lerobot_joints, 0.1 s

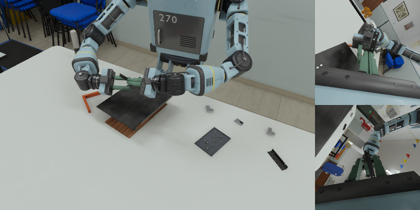R joints 57 34 -55 68 -28 75 115, 487 -109 218, -15 99 8, -78 -17 60, 30. L joints 71 17 -64 72 -56 53 -34, 513 -84 252, -12 -96 -27, -79 -7 61, 1. Torso joints 491. Base. Camera 1220 262 826, -71 -22 -67, -32 95 3
{"right_j1.pos": 56.8, "right_j2.pos": 34.2, "right_j3.pos": -54.8, "right_j4.pos": 67.9, "right_j5.pos": -28.4, "right_j6.pos": 74.8, "right_j7.pos": 115.0, "right_grip.pos": 27, "left_j1.pos": 71.4, "left_j2.pos": 16.8, "left_j3.pos": -64.1, "left_j4.pos": 71.7, "left_j5.pos": -56.0, "left_j6.pos": 53.3, "left_j7.pos": -34.5, "left_grip.pos": 1, "t1.pos": 490.6, "forward.pos": 0.0, "left.pos": 0.0, "turn_left.pos": 0.0}

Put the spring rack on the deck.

{"right_j1.pos": 57.3, "right_j2.pos": 36.9, "right_j3.pos": -54.7, "right_j4.pos": 66.8, "right_j5.pos": -29.2, "right_j6.pos": 77.8, "right_j7.pos": 113.4, "right_grip.pos": 27, "left_j1.pos": 71.6, "left_j2.pos": 18.6, "left_j3.pos": -63.5, "left_j4.pos": 72.9, "left_j5.pos": -55.5, "left_j6.pos": 54.2, "left_j7.pos": -34.1, "left_grip.pos": 0, "t1.pos": 490.6, "forward.pos": 0.0, "left.pos": 0.0, "turn_left.pos": 0.0}
